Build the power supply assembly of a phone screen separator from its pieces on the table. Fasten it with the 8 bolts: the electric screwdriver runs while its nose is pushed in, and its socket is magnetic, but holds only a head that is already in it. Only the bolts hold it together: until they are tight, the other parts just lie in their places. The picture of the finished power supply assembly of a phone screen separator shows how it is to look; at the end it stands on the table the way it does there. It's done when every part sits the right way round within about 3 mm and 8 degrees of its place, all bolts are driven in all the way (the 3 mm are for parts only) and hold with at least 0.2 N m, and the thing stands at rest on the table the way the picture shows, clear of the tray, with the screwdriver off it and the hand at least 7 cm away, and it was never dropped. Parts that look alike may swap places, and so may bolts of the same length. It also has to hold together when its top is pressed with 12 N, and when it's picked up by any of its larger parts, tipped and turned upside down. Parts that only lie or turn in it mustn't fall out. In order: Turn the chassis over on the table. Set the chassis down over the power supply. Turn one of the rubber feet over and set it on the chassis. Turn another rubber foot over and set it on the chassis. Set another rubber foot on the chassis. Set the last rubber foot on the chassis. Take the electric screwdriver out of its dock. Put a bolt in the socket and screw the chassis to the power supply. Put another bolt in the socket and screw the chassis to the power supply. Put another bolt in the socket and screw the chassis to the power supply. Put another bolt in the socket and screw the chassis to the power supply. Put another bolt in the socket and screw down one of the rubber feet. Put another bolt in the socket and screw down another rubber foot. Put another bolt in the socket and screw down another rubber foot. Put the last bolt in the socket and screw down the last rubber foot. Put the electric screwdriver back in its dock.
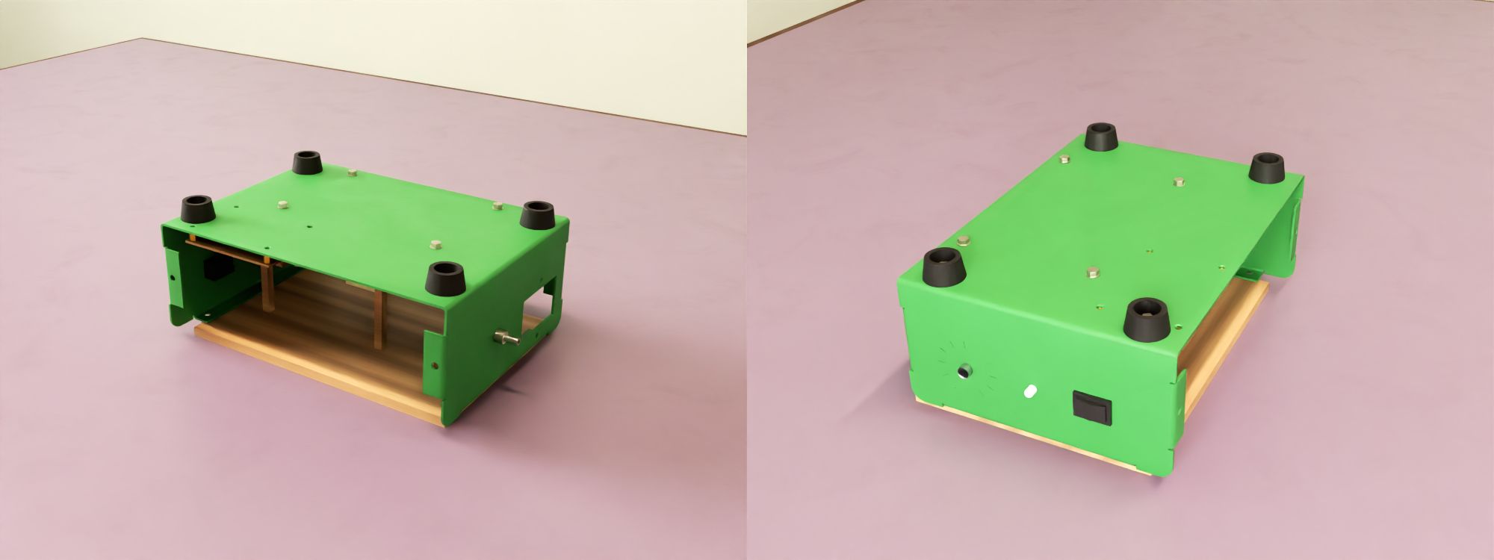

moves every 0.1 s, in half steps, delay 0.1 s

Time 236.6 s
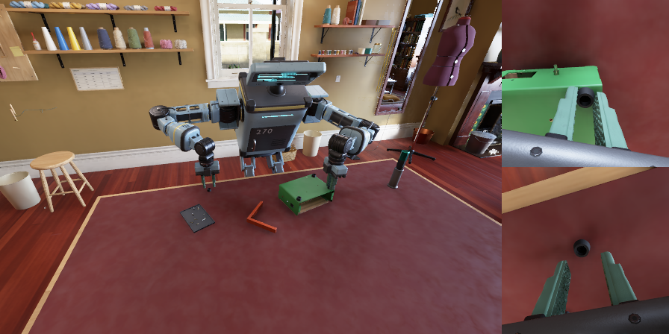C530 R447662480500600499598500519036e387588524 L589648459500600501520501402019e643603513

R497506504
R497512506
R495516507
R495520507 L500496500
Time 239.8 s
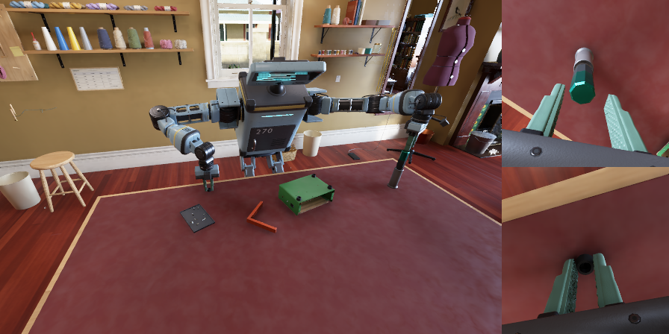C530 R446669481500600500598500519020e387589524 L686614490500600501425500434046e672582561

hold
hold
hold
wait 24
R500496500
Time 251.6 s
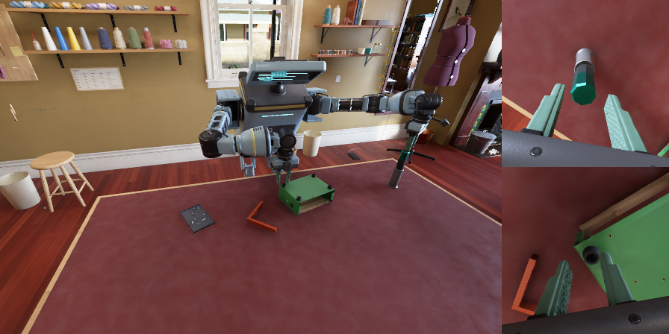C530 R535644462500600500599500516033e458597465 L686614490500600501425501434046e672582562

R424488478500526500540
R410498477500532500540
R402502476500534500540
R399506474501536502540
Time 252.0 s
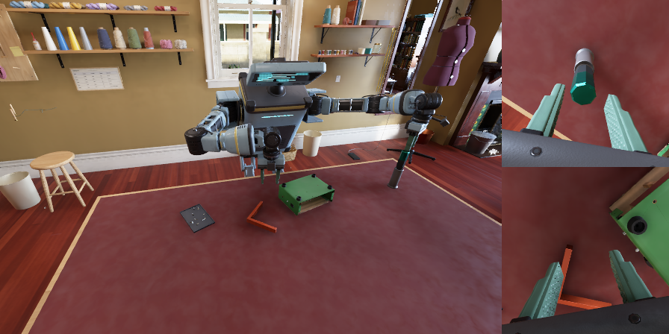C530 R514642456500600499600500492068e439595469 L686614490500600501425501434046e672583561

R398504472501536502540
R399504474500536500528
R399504474500536500500e423492547
R399506474501536502500
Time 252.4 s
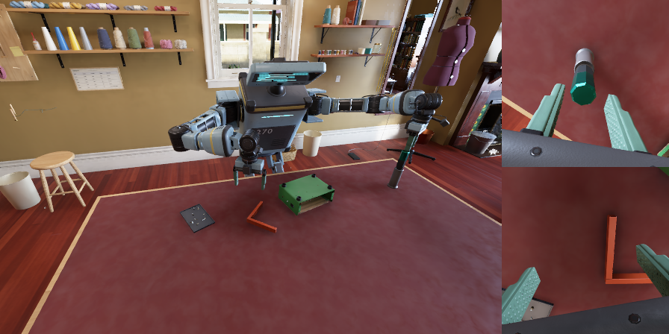C530 R492643450500600500594500465110e420594478 L686614490500600501425501434046e672582562

R398506472501536502500
R399506471500536500500
R403502469500536500500
R404504471500536500500
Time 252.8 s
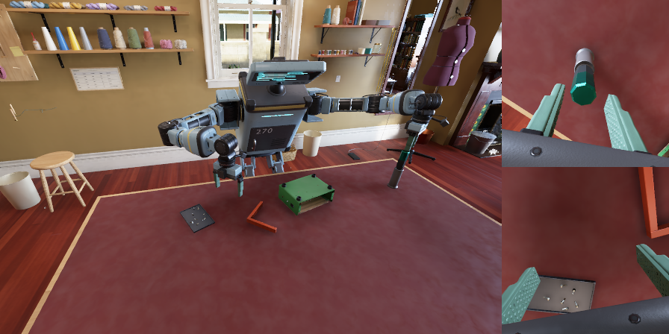C530 R470644444500600500580500441110e408593489 L685614490500600501425501434046e672582562

R402504472500534500500
R409506475500530500500
R419506478500528500500
R440504483498520501500
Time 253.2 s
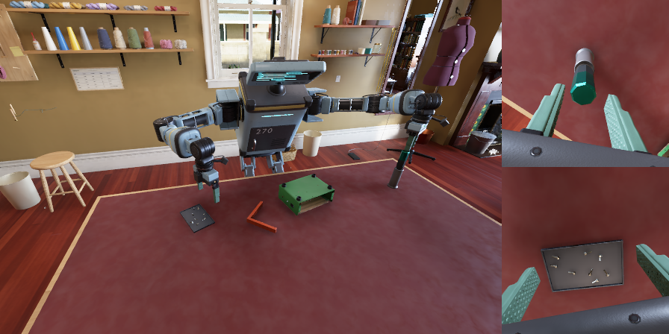C530 R452645439500600501566500425110e402593496 L685614490500600501425501434046e672582562

R464502488499512503500
R484500495501506502500
R496500497500502500500
hold
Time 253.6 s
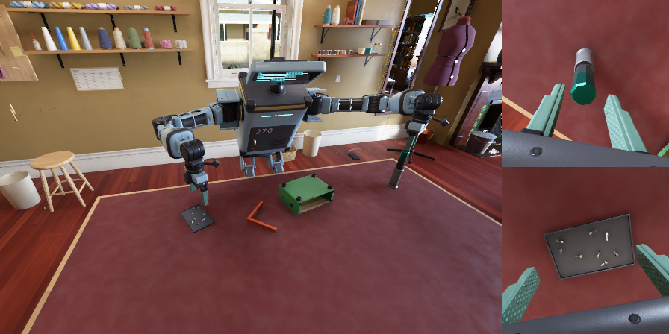C530 R445645437500600500559500419110e399592499 L686614490500600501425501434046e672582562

hold
hold
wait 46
R501506497500502500460 L500502500500496500500
R501518490500502500460 L498504501500488500500
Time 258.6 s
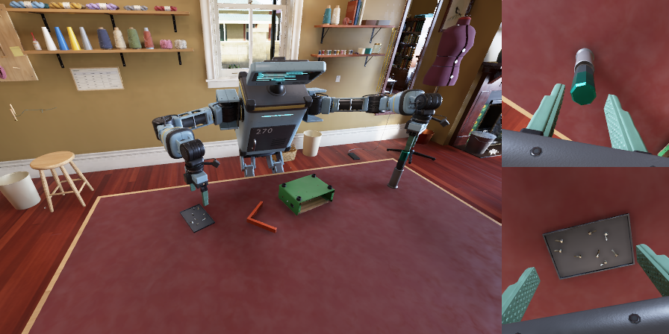C530 R445646436500600500559500419110e399593499 L686614490500600501426501433046e672582562

R505536479500504500460e512504484 L496508502500476500500
R507554471499506503460 L496512502500464500500
R508560468499506503460 L497520504500458500500
R508562473498506501460 L496532505500458500500
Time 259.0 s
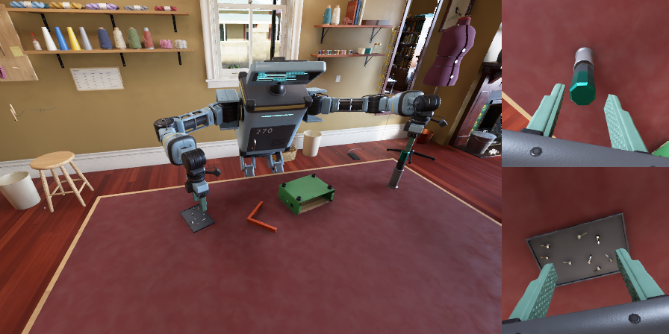C530 R446654432499600500556501417060e402594496 L685616490500600501441501419046e672583562

R505550479498506501460 L497542506500468500500
R501534490498504501471 L500550504500480500500
R500518496 L500558500
L499560498
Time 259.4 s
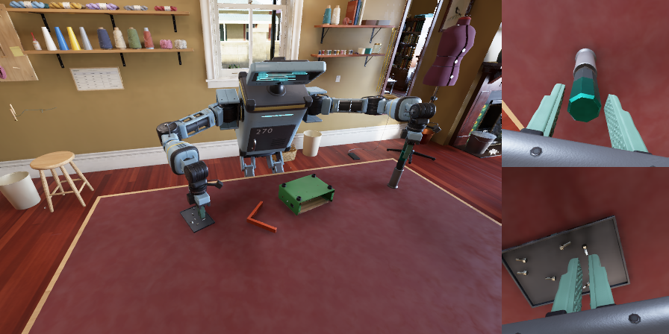C530 R447664428498600499553500415009e406598492 L684628491500600501459501409046e673586565

L498556501
L499546503
L499532503
L500522500
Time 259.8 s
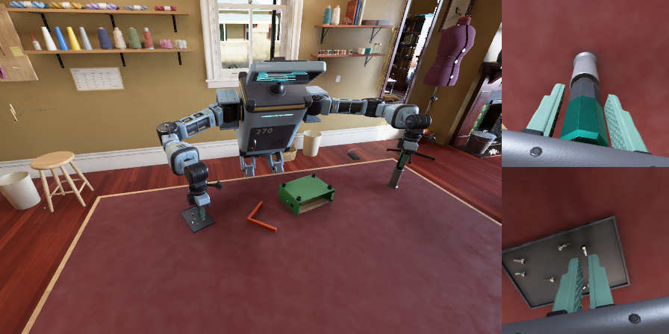C530 R447664428498600499553500415009e406598492 L684637491500600501459501409046e673588566

L502512499
L500506500
L500504500500498500469
hold
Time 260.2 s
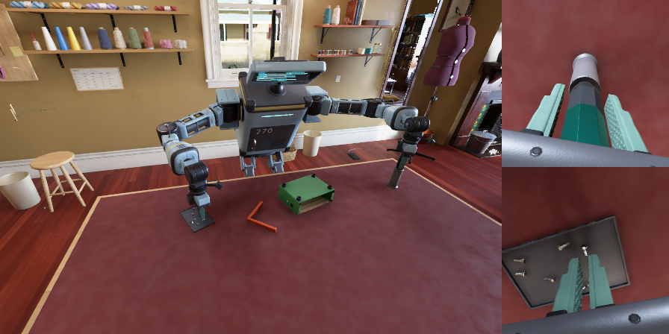C530 R447664428498600499553500415009e406598492 L684640491500600501459501409046e673589567

hold
hold
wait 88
R502504499
R502508499
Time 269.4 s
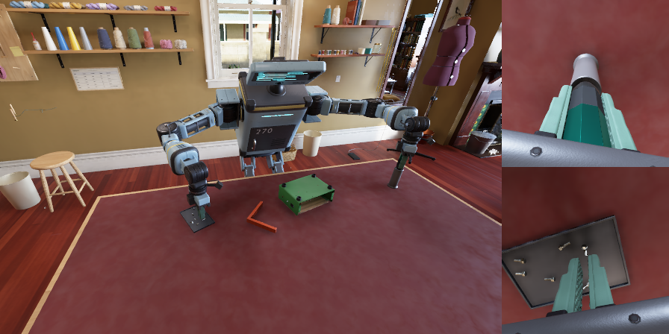C530 R447664428498600499553500415009e406598492 L684640491500600501460501408031e673589567

R503514501
R502518499
R502516499
R502512499
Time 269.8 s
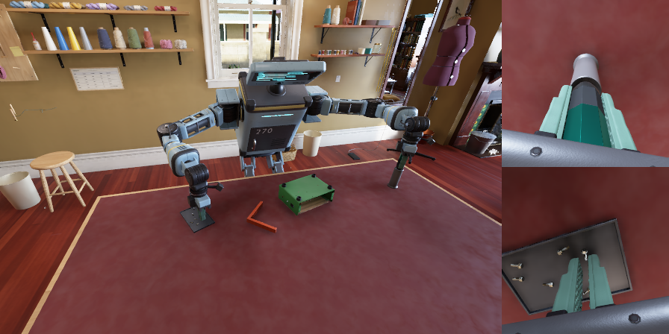C530 R447668428498600499553500415009e406600492 L684640491500600501460501408031e673589567

R502508499
R500506500
R500504500
hold
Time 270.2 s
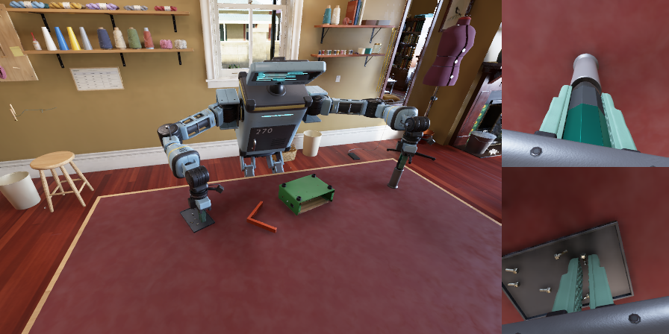C530 R447669428498600499553500415009e406600492 L684640491500600501460501408031e673589567

R499502498500500500497
hold
R500502500500500500497
hold
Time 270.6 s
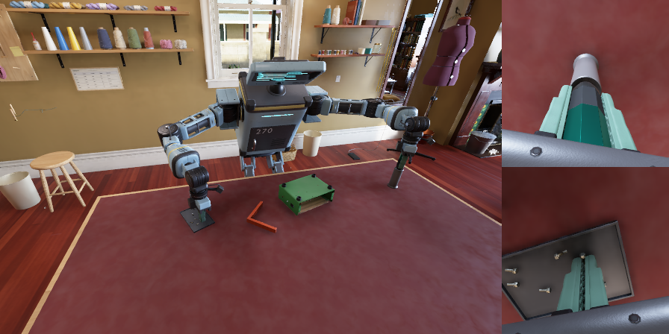C530 R447669428498600499553500415003e406600492 L684640491500600501460501408031e673589567

hold
R502502499500500500507
hold
hold
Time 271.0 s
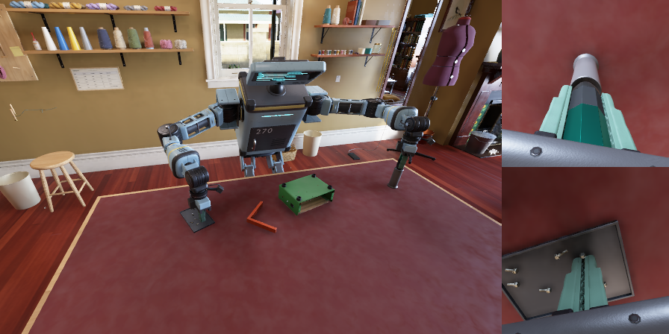C530 R447669428498600499553500415002e406600492 L684640491500600501460501408031e673589567

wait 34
R500496500 L500500500
R503486501 L500494500
R506472503500500496500 L500482500
R515462510501502490500 L502464499
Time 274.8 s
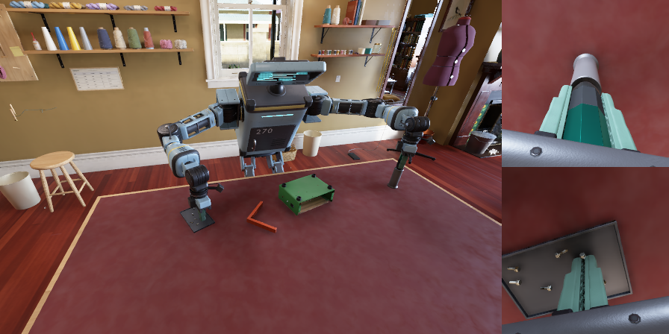C530 R448667428499600499553500415002e406600492 L684639491500600501460501408031e673589567

R534460520502508478500 L502446499
R558460530503512469500 L502434499
R580468542505516456500 L500424500e500476491
R599474551507518446500 L500416500
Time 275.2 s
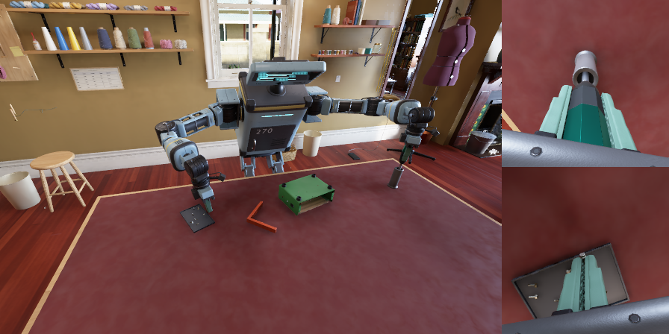C530 R458658433517598500547492412002e403598495 L685627491500600501460501408031e673587566

R602476553509518442500 L495416498
R600474552511518441500e480500529 L486426499500502500500
R596472554515518439500 L470440496500504500500
R595470557517518440500 L450456493500504500500
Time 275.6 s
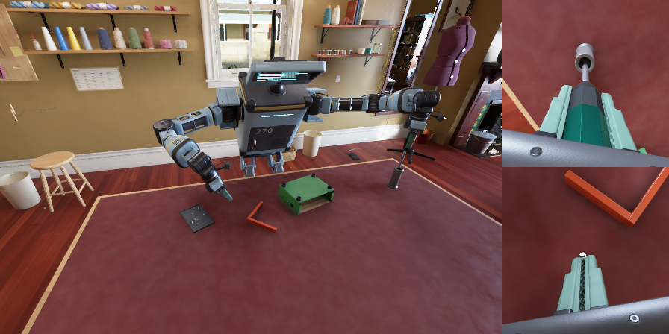C530 R482652446561579502526482405002e397598503 L682609491500600501459501409031e672581562

R595472560517514440500 L428474489500506500500
R595472560517512440500 L410484486500506500500
R594472558520512441500 L402494483500506500500
R590472555521510443500e507540501 L399498483501508502500
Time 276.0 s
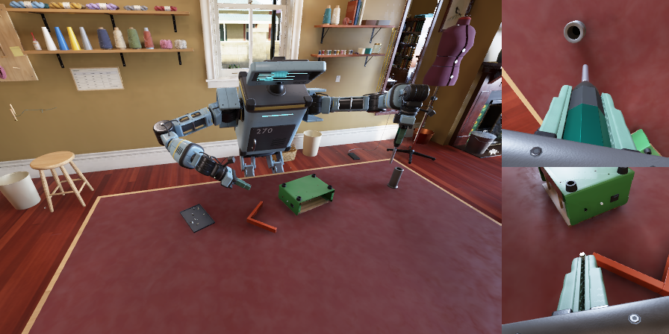C530 R503645459589545503509489401002e396603506 L663605488501600500455501411031e671580558

R579474548519506448500 L397498484501508502500e492490468
R567476539516504455500 L398496481500508500500
R548482529512504468500 L400496480498508501500e486476462
R532490521509502479500 L401500482501508502500
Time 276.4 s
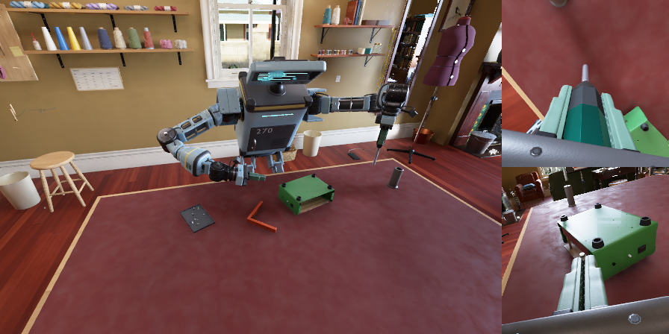C530 R518640468599513503503499400002e400613506 L641605484501600501449501414031e669577550

R516494509 L402494483501508502500e478480453
L398498485501508502500e476474452
L398494485498508501500e471468452
L400492484498508501500
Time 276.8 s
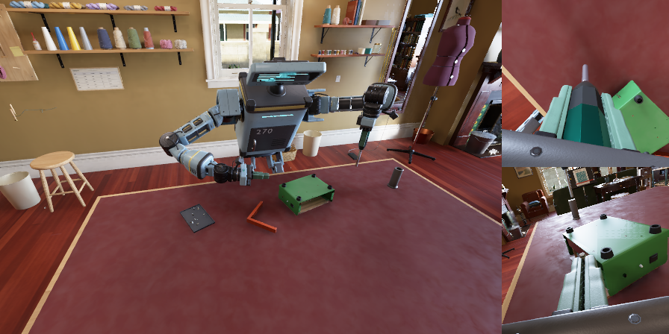C530 R520639469600509503503501400002e401617506 L622604481500600501445501417031e665574542

L399498487500508500500
L398496485500506500500e455480438
L399496487500506500500
L403494485500508500500
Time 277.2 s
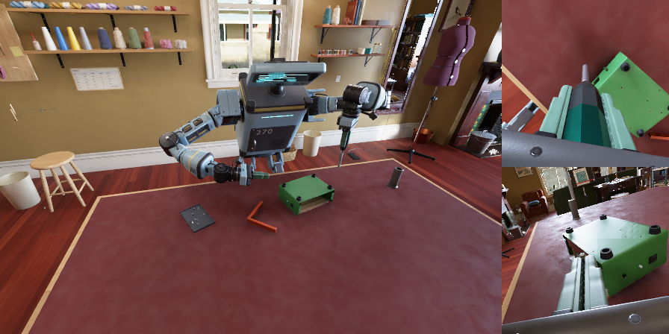C530 R520640469600509503503501400002e400617506 L597604477501600501440501420031e653568525

L400494484499508503500
L400496484499508503500e437482443
L398498485500508500500
L398500485500508500500
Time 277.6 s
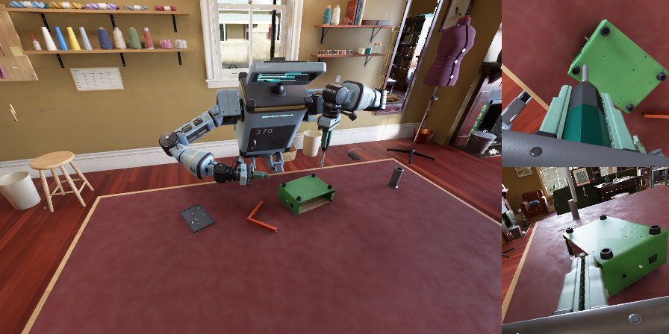C530 R520639469600509503503501400002e401616506 L575603474501600501435501424031e639564512

L398502485500508500500
L398496485498508501500e418486459
L398496485498508501500
L400496484500508500500
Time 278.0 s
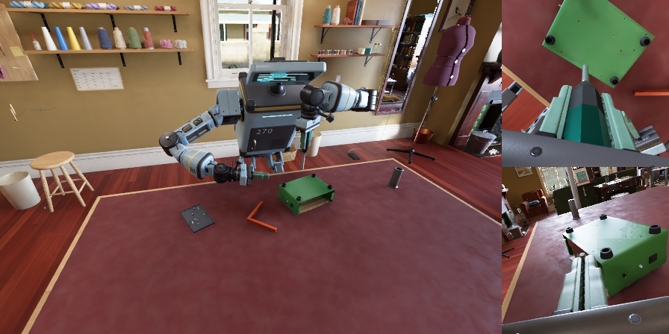C530 R520640469600509503503501400002e401616506 L555603471501600501431501428031e625562504

L399496483500508500500
L400496484498508501500
L413496486498506501500
L427496488498506501500
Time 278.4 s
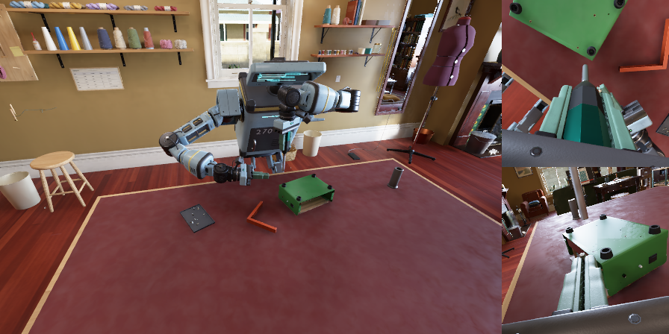C530 R520640469600509503503501400002e400616506 L533603467501600501427501432031e604561498

R501500502 L448496488
L468496492
L486498496
L497498499500502500500
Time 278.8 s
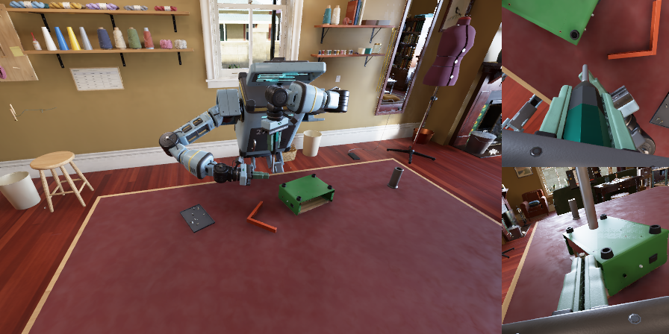C530 R520640469600509503503501400002e400616506 L522603465501600500426501433031e591561496

hold
hold
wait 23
L498500501
L496502505
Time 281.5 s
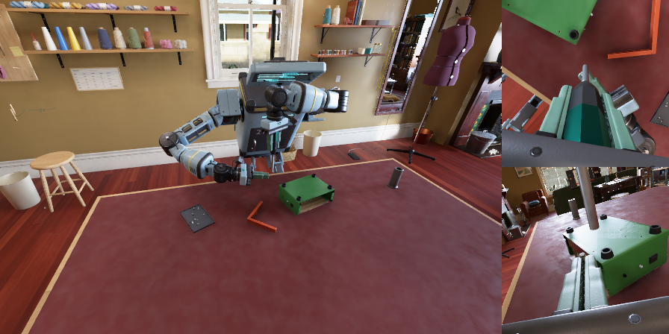C530 R520640469600509503503501400002e400616506 L523603465501600500425501434031e591561496

L493506508
L489510513e498496501
L485514515500498500500
L487514514500490500500
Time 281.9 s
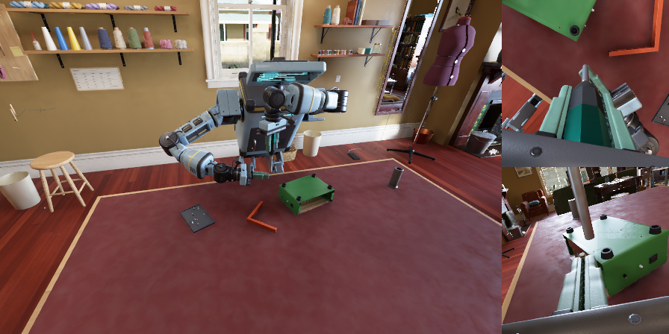C530 R520639469600509503503501400002e400616506 L521604467501600500425501434031e591561496

L491514512500480500500
L492508507500462500500
R500498500 L496506502500442500500
L498504501500428500500
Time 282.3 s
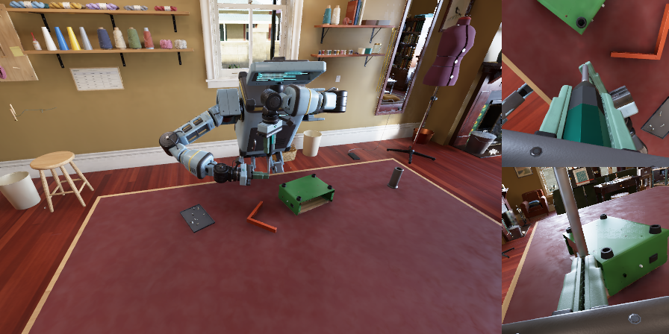C530 R520640469600509503503501400002e401616506 L519607469501600501448501415031e590561496

L501504502500420500500
L501504502498416501500
L500504500498414501500
L500504500500414500500e499482507
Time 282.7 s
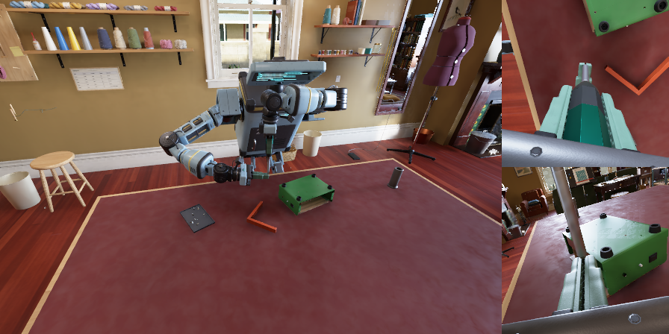C530 R520640469599510503503501400002e401616506 L519608469500600500500500400031e590559497

L500504500500416500500
L500502500500418500500
L500502500500422500500
L498502501498438501500
